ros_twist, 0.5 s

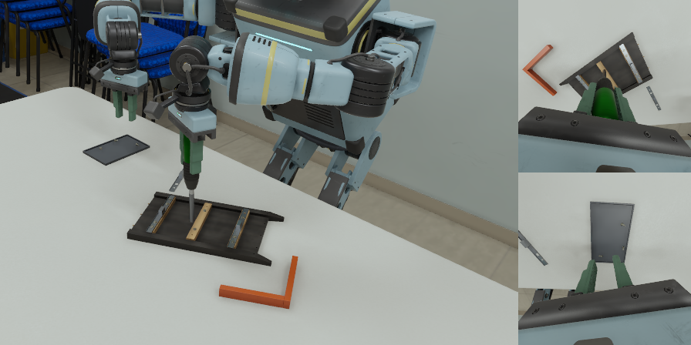R 423 -300 862, 0 0 -100, 27 -96 0, 30. L 586 100 944, 0 0 -100, -33 -94 0, 31. Base. Camera 1243 747 1461, -70 -51 -50, -62 78 8

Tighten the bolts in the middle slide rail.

right_twist: {linear: {x: 0.000, y: 0.000, z: 0.000}, angular: {x: 0.00, y: 0.00, z: 0.00}}
right_gripper: {position: 0.029}
left_twist: {linear: {x: -0.015, y: 0.005, z: -0.030}, angular: {x: 0.00, y: 0.00, z: 0.00}}
left_gripper: {position: 0.000}
cmd_vel: {linear: {x: 0.000, y: 0.000}, angular: {z: 0.000}}
